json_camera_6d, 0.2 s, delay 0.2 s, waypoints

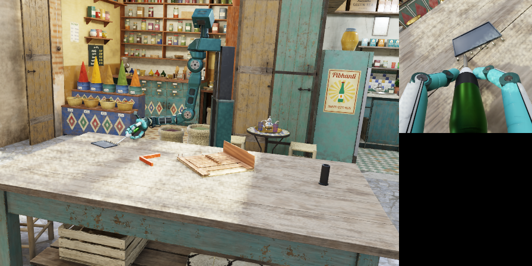R -457 7 2248, -61 56 -57, -25 54 80, 26, tips 0 -20 151, 19 11 151, -18 11 151. Base. Camera 605, 5 -97 -23
{"arm": {"position": [-0.457, 0.007, 2.248], "rotation": [-0.753, -0.630, 0.191, -0.251, 0.543, 0.801], "gripper": 0.026, "thumb": [0.000, -0.020, 0.151], "index": [0.019, 0.011, 0.151], "middle": [-0.018, 0.011, 0.151]}, "base": [0.000, 0.000, 0.000]}

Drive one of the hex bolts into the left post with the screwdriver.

{"arm": {"position": [-0.460, 0.007, 2.244], "rotation": [-0.753, -0.630, 0.191, -0.251, 0.542, 0.802], "gripper": 0.012, "thumb": [0.001, 0.007, 0.136], "index": [-0.016, -0.012, 0.121], "middle": [0.016, -0.003, 0.128]}, "base": [0.000, 0.000, 0.000]}
